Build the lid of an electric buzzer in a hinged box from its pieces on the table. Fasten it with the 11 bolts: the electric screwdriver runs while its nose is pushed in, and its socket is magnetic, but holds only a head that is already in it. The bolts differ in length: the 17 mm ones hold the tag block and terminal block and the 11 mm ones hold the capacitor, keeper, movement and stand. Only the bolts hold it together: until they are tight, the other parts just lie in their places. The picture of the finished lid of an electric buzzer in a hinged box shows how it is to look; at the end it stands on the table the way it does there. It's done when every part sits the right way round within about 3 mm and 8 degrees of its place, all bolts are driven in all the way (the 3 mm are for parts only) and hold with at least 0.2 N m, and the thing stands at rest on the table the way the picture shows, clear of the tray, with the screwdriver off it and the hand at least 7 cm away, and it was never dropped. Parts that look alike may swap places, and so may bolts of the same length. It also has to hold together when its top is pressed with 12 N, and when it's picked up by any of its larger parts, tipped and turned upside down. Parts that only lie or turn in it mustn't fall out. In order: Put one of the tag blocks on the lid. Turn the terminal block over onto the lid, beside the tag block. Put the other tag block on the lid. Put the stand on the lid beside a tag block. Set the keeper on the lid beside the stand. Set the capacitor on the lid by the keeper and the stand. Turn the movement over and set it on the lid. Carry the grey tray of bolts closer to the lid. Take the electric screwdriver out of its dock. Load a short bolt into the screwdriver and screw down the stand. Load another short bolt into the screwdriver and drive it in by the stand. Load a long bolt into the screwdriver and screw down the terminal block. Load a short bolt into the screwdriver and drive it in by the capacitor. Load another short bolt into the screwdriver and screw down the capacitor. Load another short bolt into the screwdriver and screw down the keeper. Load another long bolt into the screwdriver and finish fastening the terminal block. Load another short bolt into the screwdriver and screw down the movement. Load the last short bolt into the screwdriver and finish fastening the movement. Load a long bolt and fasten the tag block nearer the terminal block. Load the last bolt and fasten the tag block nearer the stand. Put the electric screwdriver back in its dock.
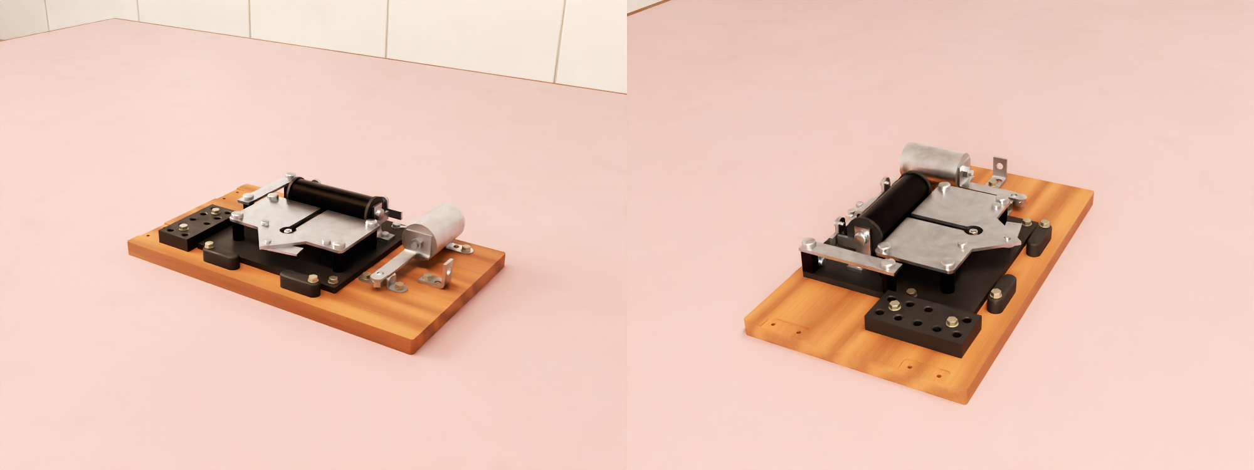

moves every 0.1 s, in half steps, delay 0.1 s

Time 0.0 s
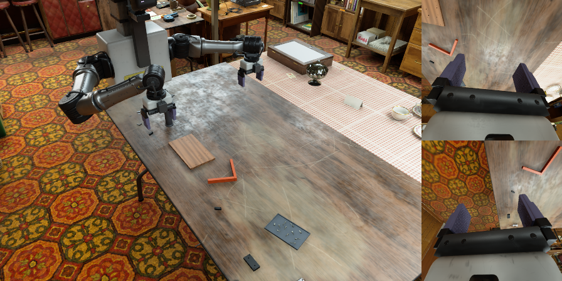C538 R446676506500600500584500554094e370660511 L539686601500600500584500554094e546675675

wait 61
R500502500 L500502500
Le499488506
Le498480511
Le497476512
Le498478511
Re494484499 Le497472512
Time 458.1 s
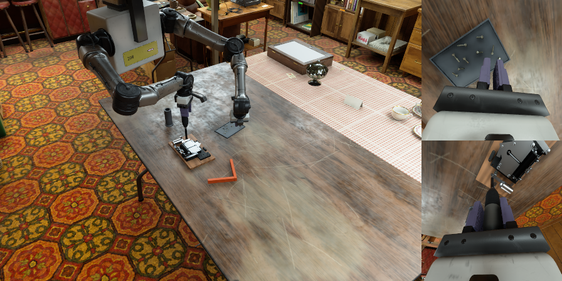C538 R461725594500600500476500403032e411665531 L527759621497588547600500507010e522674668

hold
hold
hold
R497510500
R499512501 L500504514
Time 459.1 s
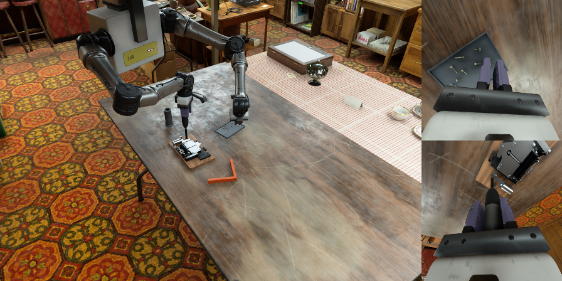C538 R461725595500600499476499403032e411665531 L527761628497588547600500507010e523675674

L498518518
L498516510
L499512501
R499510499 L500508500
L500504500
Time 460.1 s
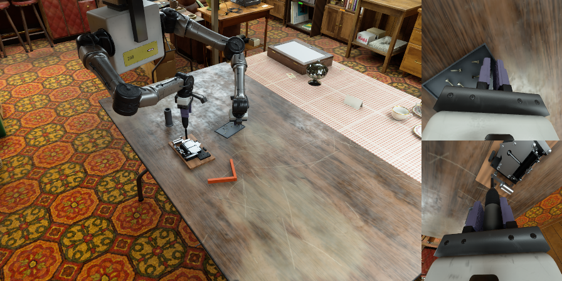C538 R461726595500600500476500403032e411665531 L526766632496588547600500507007e523677677

hold
hold
R497512500
hold
hold
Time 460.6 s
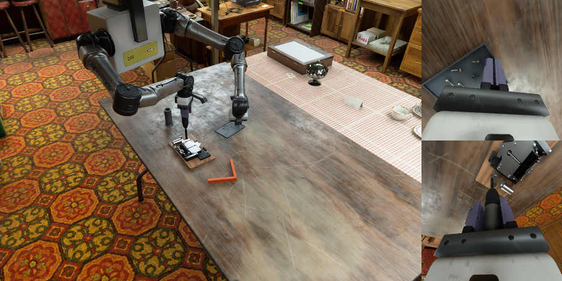C538 R461726594500600500476500403032e411665531 L526766632497588547600500507002e523677677

R499512501
hold
L499488501
L499464501
L492444494490498501500
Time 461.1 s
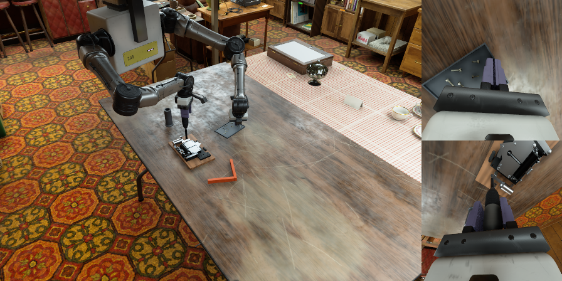C538 R461726594500600500477500403032e411665532 L526765632496588547600500507002e523676677

L479438487476498501500e520458544
L468454478462496503500
L460472469452494504500
L454486466445494505500
L452488463442494505500
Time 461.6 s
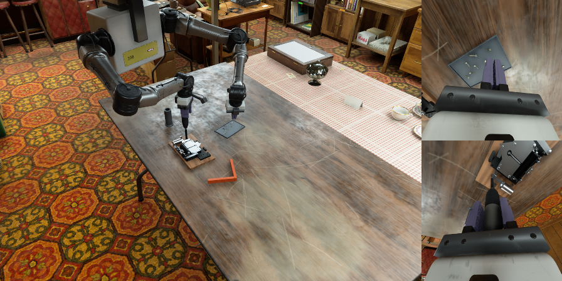C538 R462726594500600500476500403032e411665532 L521753627495597523599503509002e527669689

L454486463442494505500
L454484463442494505500
L454482466442494505500
L453482465442494505500
L453480465442494505500e484522548
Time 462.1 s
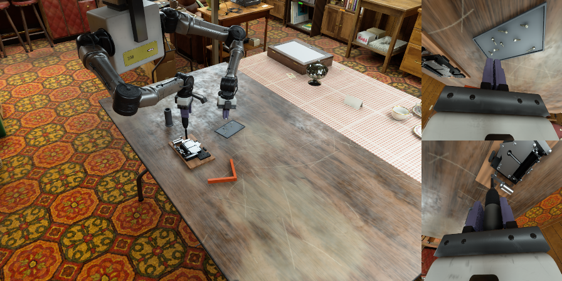C538 R461726595500600500476500403032e411665532 L509748618491596472599513510002e525671705

L454480463442494505500
L457478466442494505500
L457480469443494504500
L463482475452496504500
L471486481465496503500
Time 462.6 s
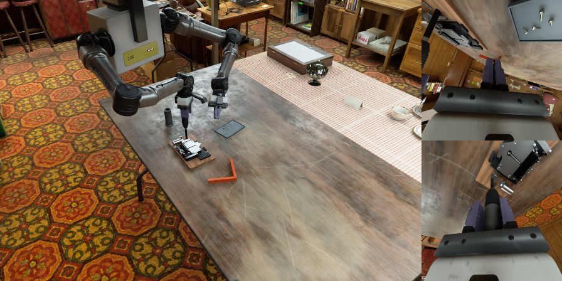C538 R461726595500600500476500403032e411665532 L497742609490569429597522507002e519681717

L483492488479498501500
hold
hold
hold
hold
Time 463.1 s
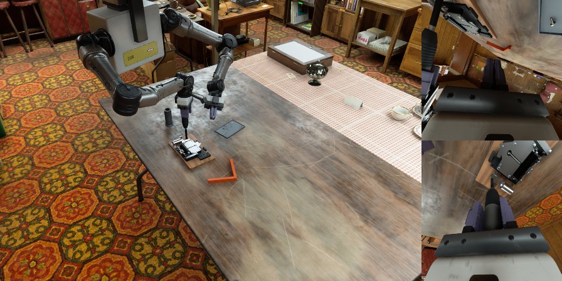C538 R461726594500600500476500403032e411665532 L493740606490556418597524504002e514688720

hold
hold
L499500501499500501500
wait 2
R499506501500496500500
R499498501500492500500
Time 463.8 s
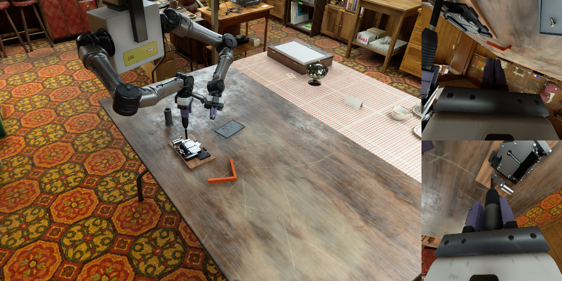C538 R461726595500600500476500403032e411665532 L493740606490555417597524504002e514688720

R499488501500492500500
R499480499
R500482500
hold
hold
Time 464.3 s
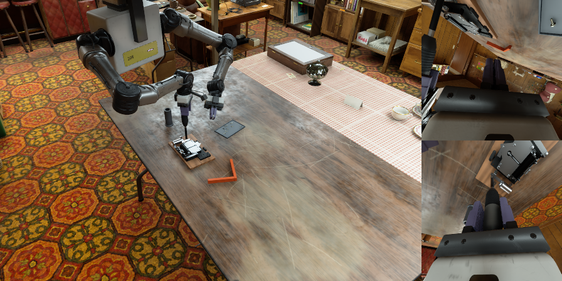C538 R461723595500600499481499402032e411663531 L493740606490555417597524504002e514688720

hold
hold
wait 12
R500482500
R500460500
R501434499
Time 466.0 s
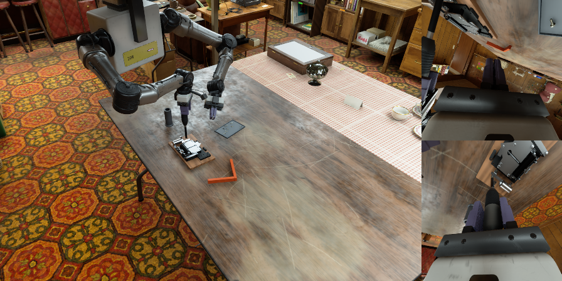C538 R461721595500600500481500402032e411663531 L493740606490555417597524504002e514688720

R501420499
R501412499
R499412499
R501412499
R507414502500502500500
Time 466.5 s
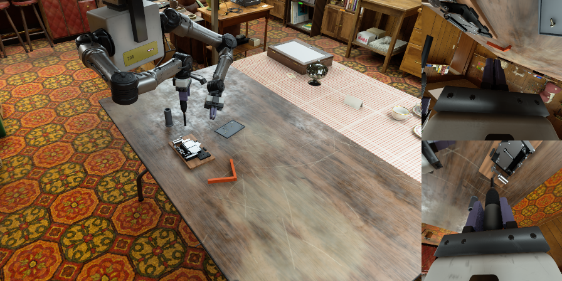C538 R461700594500600499481499402032e412651529 L493740606490555417597524504002e514688720

R534432510500510500500
R566458518500518500500
R590482523500524500500
R597494524500528500500
R597500524500528500500
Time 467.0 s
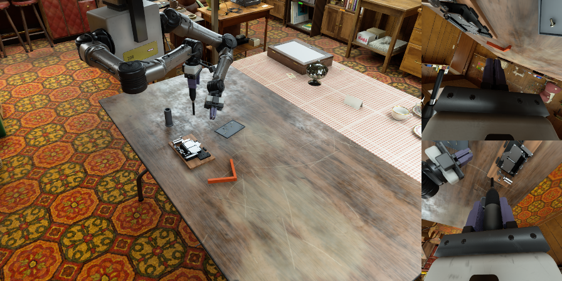C538 R475687598499600500467499406032e420643535 L493740606490555417597524504002e514688720

R595502526499526499500
R580504521500522497500e546496552
R560510517500518497500
R535514508500512500500
R517518503
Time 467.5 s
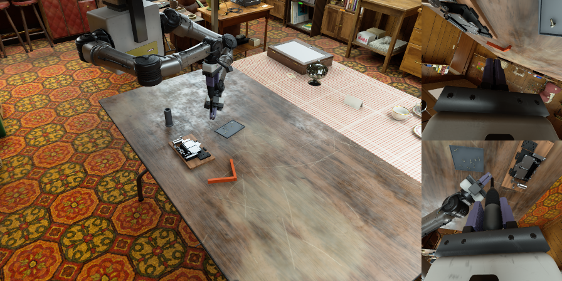C538 R496689604500600500449500414032e433643549 L493740606490555417597524504002e514689720

R506514500
hold
hold
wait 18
R500500500
R499504499
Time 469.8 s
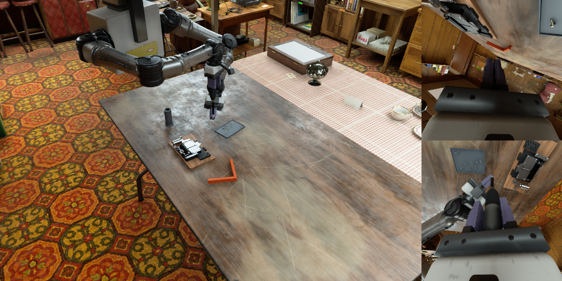C538 R497691604500600500448499415032e434645551 L493740606490555417597524504002e514688720

R499508499
R500508500
R500508500
R500506500
R501504499
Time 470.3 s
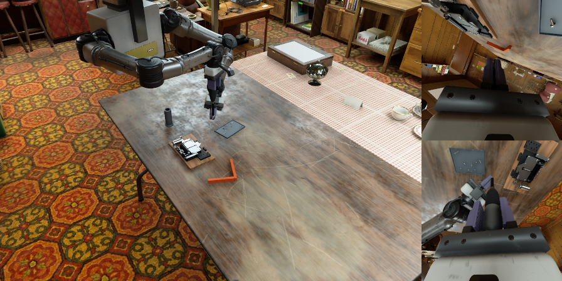C538 R497694604500600500448500415032e434646551 L493740606490555417597524504002e514688720

hold
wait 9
R503502500
hold
R506502500
L503498500500500492500
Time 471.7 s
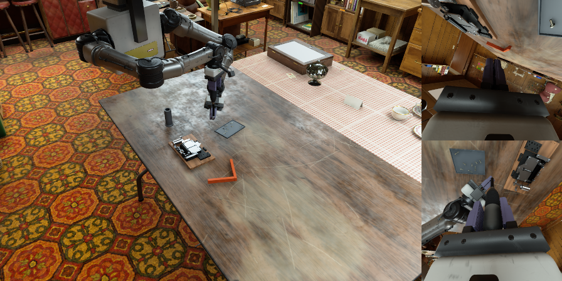C538 R497694604500600500448500415032e434647551 L493740606490555417597524504002e514688720

L506498500501500477500
R499500499 L506498500500500467500
L507498499500500467500
R499500499 L506496500499500476500
L503496500
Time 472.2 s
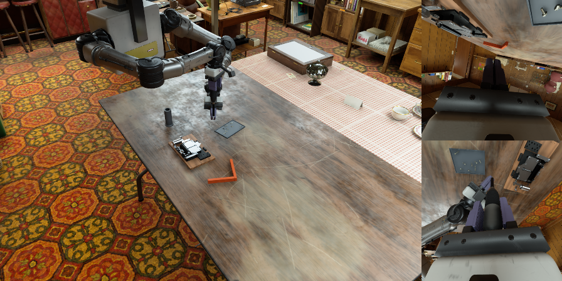C538 R498694604499600500448500415032e435647551 L494740606500557418600505504002e512692721

hold
hold
hold
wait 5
R499502501499508499500
R497502500499524499500
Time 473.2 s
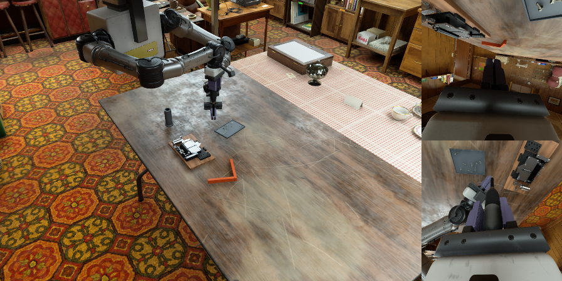C538 R497694604499600500448500415032e434646551 L495740606503557418600501504002e511693721

R497502500500536500500
R497502497500540500500
R497502497501540499500
R497500497501540501500e496498496
R499498499501540501500
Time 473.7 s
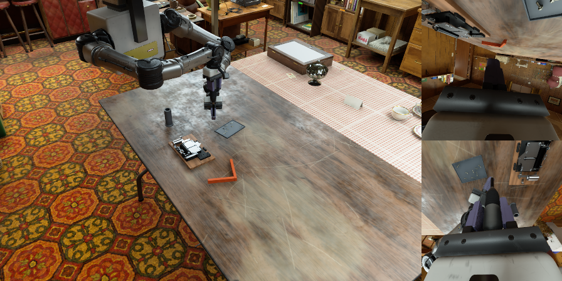C538 R497694603500600500423500436032e434647550 L495740606503557418600501504000e511693721

R499498499500540500500
R496500498500540500500
R496498498500540500500
R497498500500540500500
R497500500500540500500
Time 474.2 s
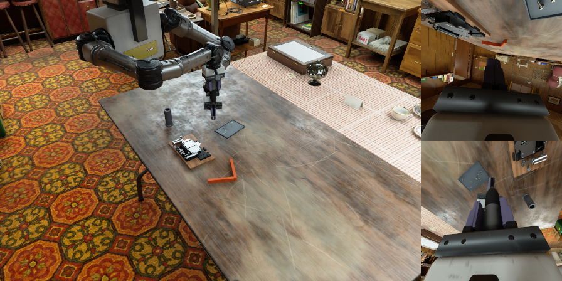C538 R496694603500600500405500467032e433647550 L495740606503557418600501504000e511692721

R497498500500540500500
R497498500501538499500e499496496
R499498499500538500500 Le506500497
R497498500500540500500
R497494500500540500500
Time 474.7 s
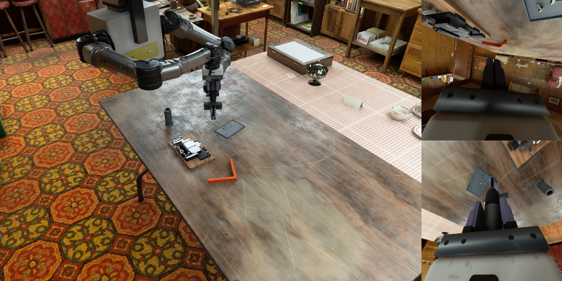C538 R495694602500600500400500503032e433647549 L494740606503557418600501504000e512693721

R496504501500540500500
R496498501501540501500
R497498500500538500500
R497498500500526500500
R500498500500504500500
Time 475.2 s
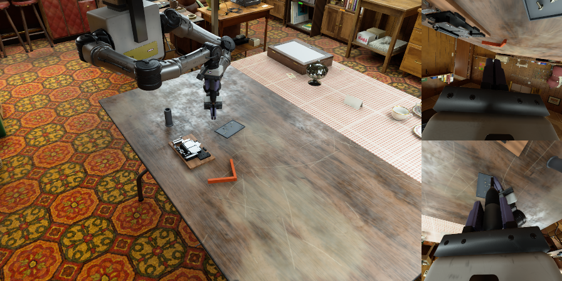C538 R495695602501600500407501537032e432647548 L495740606503557418600501504001e512692721

R501498499501492501500
hold
hold
hold
hold
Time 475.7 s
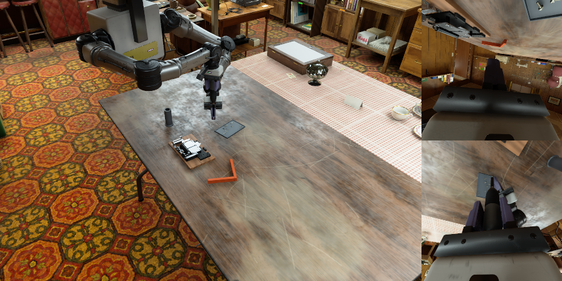C538 R495695602501600500406500535032e432647548 L495740606503557418600501504000e512692721

hold
hold
hold
hold
hold
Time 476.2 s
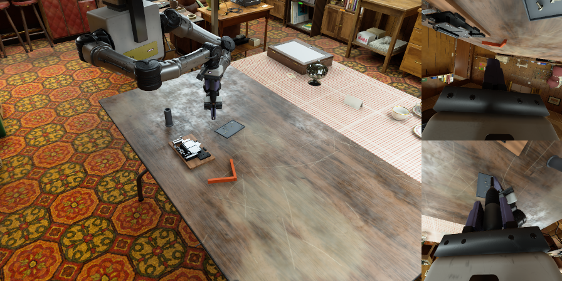C538 R495694602500600500406500535032e432647548 L495740606503557418600501504000e512692721

R501498501500490500500
R503498500500476500500
R504498499500464500500
R503498497500460500500
R503498500500460500500
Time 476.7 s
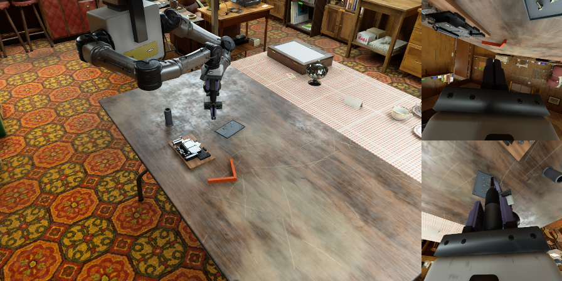C538 R495694602500600500401500517032e433647549 L495740606503557418600501504002e512692721

R503498500500460500500
R504498502500462500500
R503498500500462500500
R503498500500472500500
R501498499500494500500
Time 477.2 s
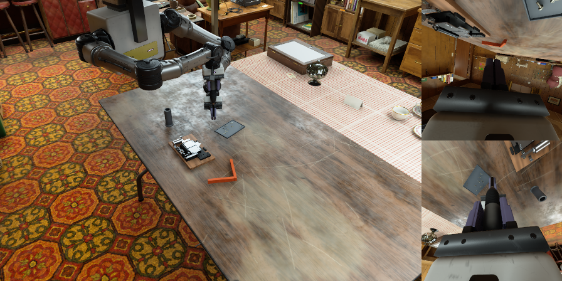C538 R496694602500600500402500482032e433647549 L495740606503557418600501504002e512692721

R500498500500508500500
R500498500
hold
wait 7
L500502500500500500514
L500502500500500500508
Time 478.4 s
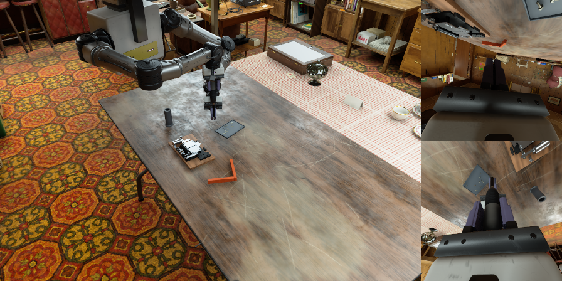C538 R496694602500600500401500484032e433648549 L495740606503557418600501504002e512692721

hold
hold
L501500499
hold
hold
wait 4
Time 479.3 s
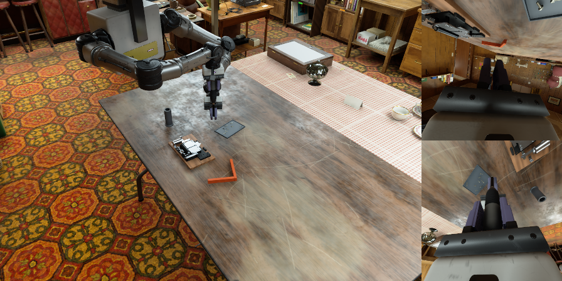C538 R496694602500600500401500484032e433648549 L495740606503557418600501504010e512692721

hold
hold
hold
hold
hold
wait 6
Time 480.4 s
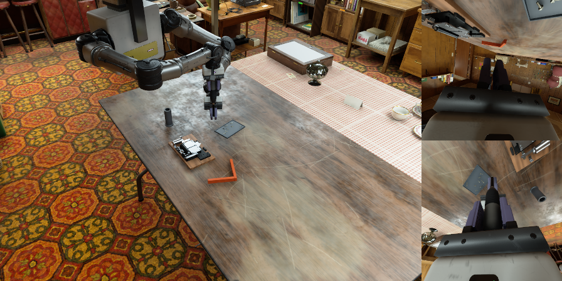C538 R496694602500600500401500484032e433648549 L495740606503557418600501504010e512692721

hold
hold
hold
hold
hold
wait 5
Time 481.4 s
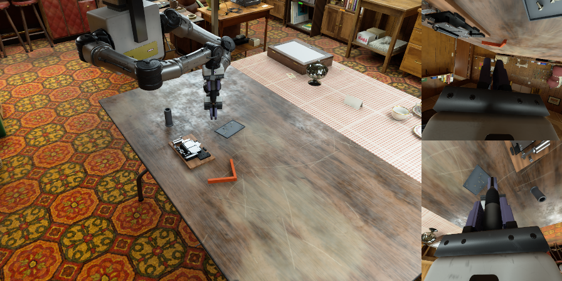C538 R496694602500600500401500484032e433648549 L495740606503557418600501504010e512692721

hold
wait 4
R500494500 L498498504
R500476497 L499488520501498501500
R496464487 L502480534504496504500
R486482456e474484467 L513488534512484513500
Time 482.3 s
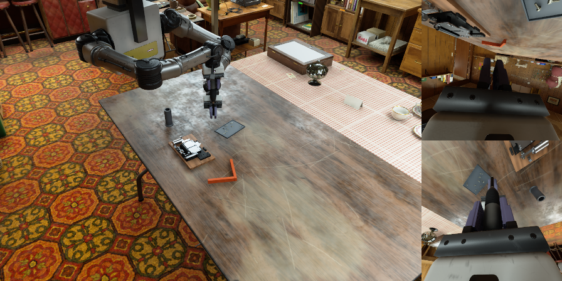C538 R496692602500600500401500484032e433647549 L494739609503557418600501505010e512691722

R476512424 L523502525520470525500
R468532407 L529512516524462532500
R468534407 L533516515526458531500
R468538407 L533520515525456529500
R468538407 L531520512523454528500e502500482
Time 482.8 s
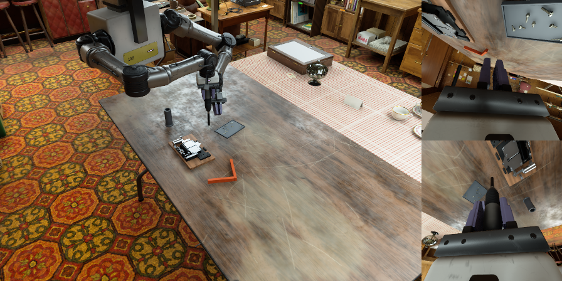C538 R489696582500600500401500484032e422648537 L501740615511573433591520536010e513689724

R468538407 L533518515523452525500
R470538410 L533516515523450522500
R473546421 L532520517523450519500
R479550437 L532518517522448518500
R487550463 L532516517521448516500
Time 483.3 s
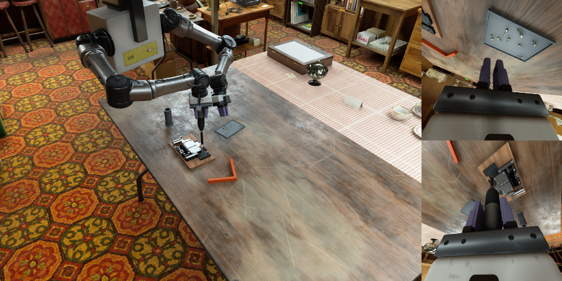C538 R481708559500600500401500484032e407653527 L510745618518588456561525575010e513690720

R495546486 L531516515521446513500
R500536497e500514503 L532516517520446509500
R500522500 L531514515520444506500
R500508500 L532514517520444503500
L531516515517444501500e498514466
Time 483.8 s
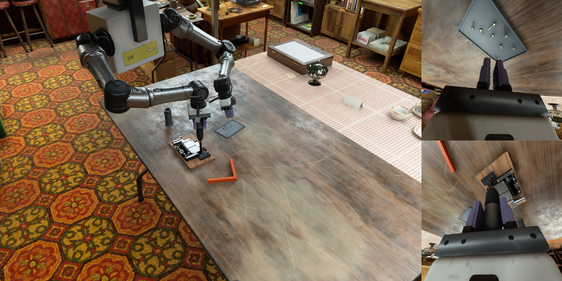C538 R480718556500600500401500484032e405658526 L518749623524596484514513598010e512695713

L532520517517446498500
L529526514516450496500
L518538510511466498500
L508546506506482497500
L503538503
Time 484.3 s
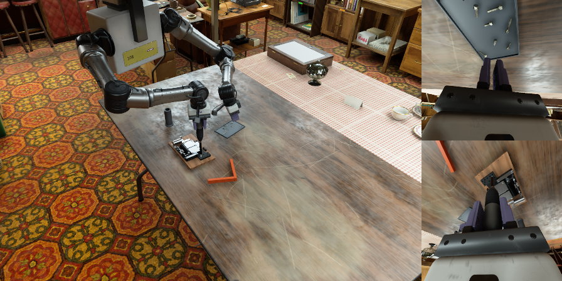C538 R480718556500600500401500484032e405659526 L525757626528596507474501597010e510699705

L501524499
L501512499500500500500
hold
hold
hold
hold
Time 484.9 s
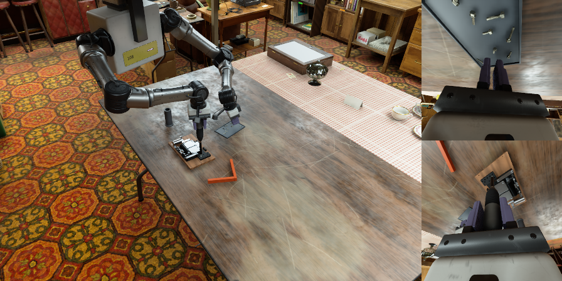C538 R480718556500600500401500484032e405659526 L526762627528596508473500596010e509702703

hold
hold
hold
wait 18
R501500501
R500500503
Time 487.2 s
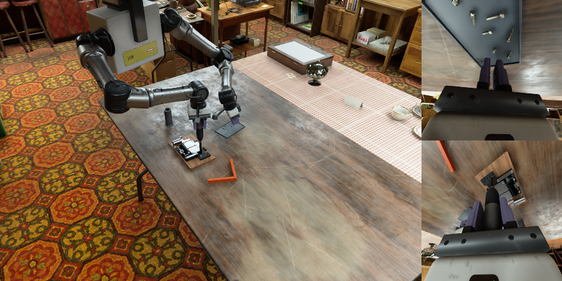C538 R480718556500600500401500484032e405659526 L526762627528596508473500596010e509702703

R500502503
R499504501
R500506500
R500506500
R500508500
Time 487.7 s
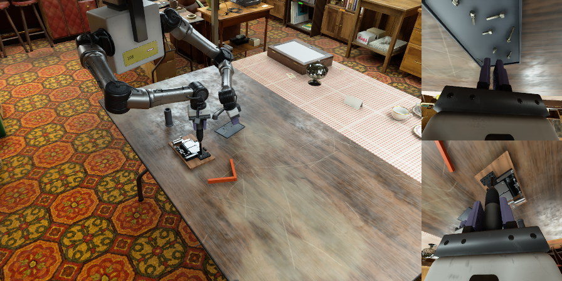C538 R480719556500600500401500484032e405659526 L526762627528596508473500596010e509702703

R500508500
R500508500
R500506500
R500498500
hold
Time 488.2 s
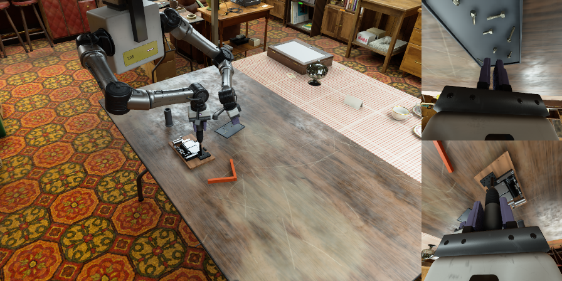C538 R480721556500600500401500484032e405660526 L526762627528596508473500596010e509702703

hold
hold
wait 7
R503498503
R506500503
hold
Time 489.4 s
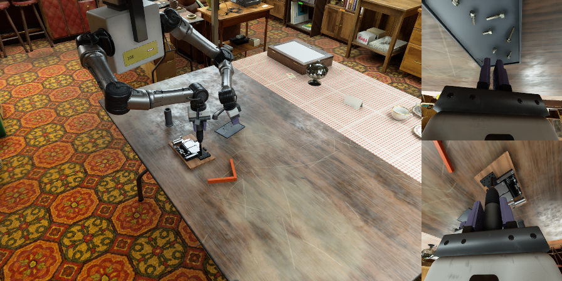C538 R480721557500600500401500484032e405660526 L526762627528596508473500596010e509702703

R500498500
R493498496
R492498494
hold
hold
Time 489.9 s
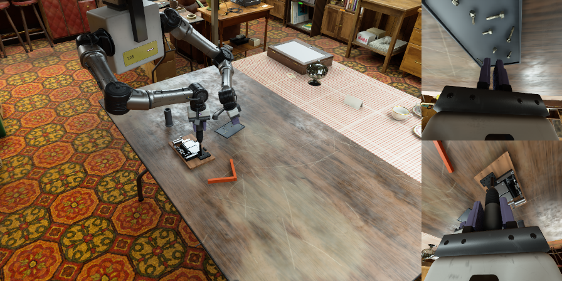C538 R480721556500600500401500484032e404660526 L526762627528596508473500596010e509702703

R498498504
R500498506
hold
R503498500
R504498496
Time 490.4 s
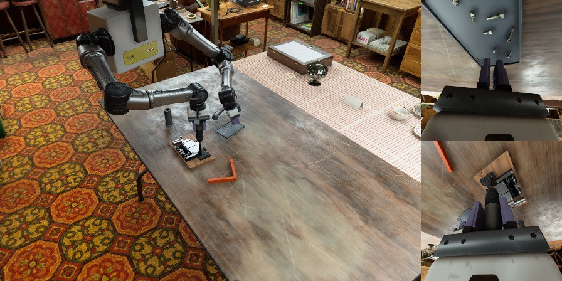C538 R480721557500600499401500484032e404660526 L526762627528596508473500596010e509702703

R504498493
R503500494
hold
R499498501
R498498504
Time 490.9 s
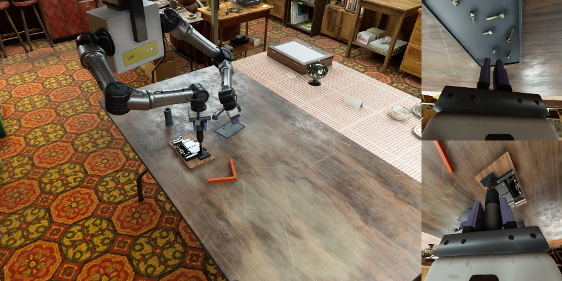C538 R480721556500600500401500484032e405660526 L526762627528596508473500596010e509702703

hold
hold
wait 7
R497500500
R494500500
hold
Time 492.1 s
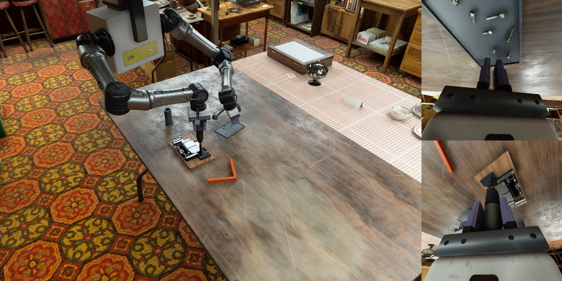C538 R480721557500600500401500484032e404661526 L526762627528596508473500596010e509702703

R497500500
R503500500
R507500499
R509500497
hold
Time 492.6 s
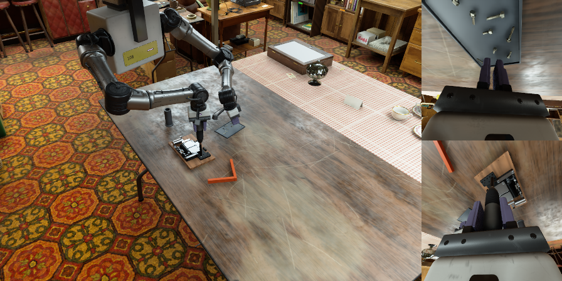C538 R480721556500600500401500484032e405661526 L526762627528596508473500596010e509702703

R500500497
R496500496
R496500496
hold
R500500503
